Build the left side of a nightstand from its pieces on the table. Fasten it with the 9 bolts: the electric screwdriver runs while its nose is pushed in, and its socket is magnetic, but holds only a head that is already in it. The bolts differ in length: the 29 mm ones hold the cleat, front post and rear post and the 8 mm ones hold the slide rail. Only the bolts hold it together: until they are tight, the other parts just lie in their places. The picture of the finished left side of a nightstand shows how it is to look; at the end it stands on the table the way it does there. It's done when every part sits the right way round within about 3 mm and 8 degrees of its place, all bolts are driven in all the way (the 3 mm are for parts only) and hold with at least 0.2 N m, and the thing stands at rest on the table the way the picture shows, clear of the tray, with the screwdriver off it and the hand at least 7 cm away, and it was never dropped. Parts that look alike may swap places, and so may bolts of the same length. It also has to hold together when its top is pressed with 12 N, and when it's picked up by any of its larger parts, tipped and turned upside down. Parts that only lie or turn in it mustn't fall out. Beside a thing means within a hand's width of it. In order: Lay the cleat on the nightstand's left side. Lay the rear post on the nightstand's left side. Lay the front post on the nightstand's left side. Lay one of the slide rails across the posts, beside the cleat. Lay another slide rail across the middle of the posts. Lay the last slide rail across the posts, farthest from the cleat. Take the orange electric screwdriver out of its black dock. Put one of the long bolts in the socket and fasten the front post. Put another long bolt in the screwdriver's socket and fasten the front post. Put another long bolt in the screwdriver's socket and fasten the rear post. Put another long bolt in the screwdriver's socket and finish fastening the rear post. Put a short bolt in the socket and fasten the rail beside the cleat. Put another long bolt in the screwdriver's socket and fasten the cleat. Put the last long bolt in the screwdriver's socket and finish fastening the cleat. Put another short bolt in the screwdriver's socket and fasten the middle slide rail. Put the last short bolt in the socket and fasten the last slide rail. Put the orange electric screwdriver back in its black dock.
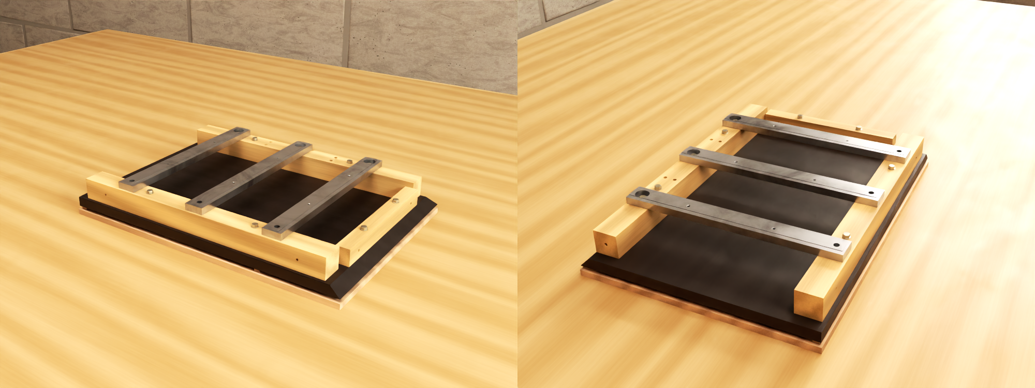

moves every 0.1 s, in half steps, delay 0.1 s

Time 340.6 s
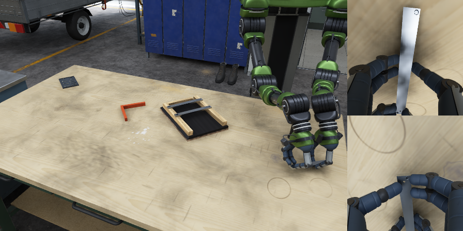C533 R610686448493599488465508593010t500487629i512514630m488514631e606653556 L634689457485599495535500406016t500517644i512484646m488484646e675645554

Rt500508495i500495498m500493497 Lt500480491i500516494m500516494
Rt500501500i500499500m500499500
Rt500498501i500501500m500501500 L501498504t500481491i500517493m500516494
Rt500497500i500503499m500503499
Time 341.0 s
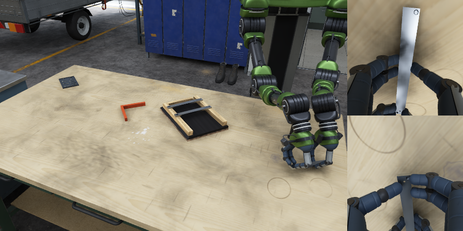C533 R610686448493599489465508593010t500487629i512515631m488515631e606653556 L634689457485599495535500406014t500516644i512485646m488485646e675645554

Rt500495500i500504500m500504500
Rt500492500i500505500m500506500
Rm500504500
Lm500517493
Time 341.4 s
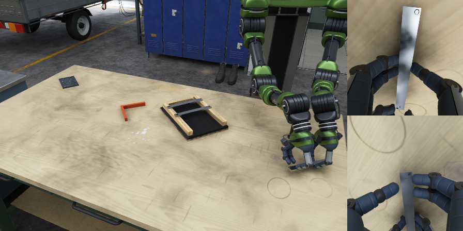C533 R610685448493599488465508593023t500480629i512519631m488520631e606653555 L634689457485599495535500406014t500515644i512485646m488484646e675645554

hold
Ri500501500
Rt500497500i500504500m500504500
R501494504
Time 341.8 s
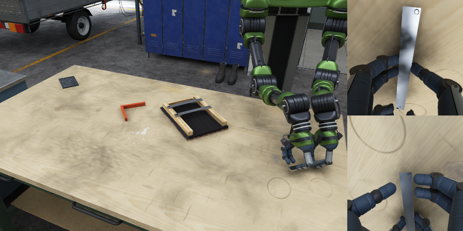C533 R610686448493599488465508593026t500478629i512521631m488521631e606653555 L634689457485599495535500406014t500515644i512485646m488484646e675645554

R500484503t500497500m500503500
R497468503 L501494501
R494452503 L501490501
R490440504 L501488501
